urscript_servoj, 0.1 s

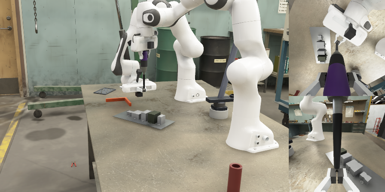R joints 9 27 -11 145 80 96 7, 389 -167 885, -17 98 0, 98 17 0, 3. L joints 60 12 -2 104 1 64 8, 388 -158 1078, -1 1 -100, -75 -66 0, 37. Camera 793 1524 1346, -23 -93 -27, -97 23 1
servoj([0.1602, 0.4709, -0.1867, 2.5308, 1.4046, 1.6746, 0.1293]) # right
rq_move(246) # right
servoj([1.0423, 0.2159, -0.0399, 1.8212, 0.0142, 1.1207, 0.1483]) # left
rq_move(137) # left

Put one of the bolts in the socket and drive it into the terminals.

servoj([0.1602, 0.4678, -0.1870, 2.5320, 1.4042, 1.6771, 0.1304]) # right
rq_move(236) # right
servoj([1.0431, 0.2192, -0.0400, 1.8276, 0.0103, 1.1135, 0.1502]) # left
rq_move(255) # left
